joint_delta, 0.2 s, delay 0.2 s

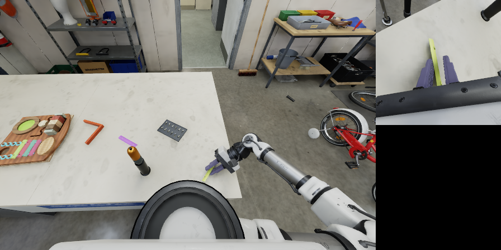R joints 100 85 -116 118 -56 74 -150, 475 -102 24, -26 71 -66, 49 68 54, 21. Torso joints 631. Base. Head 0 52. Camera 245 0 655, 62 0 -79, 0 -100 0

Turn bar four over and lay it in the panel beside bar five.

R427556479513456493634513 T506 B500500500 E500500
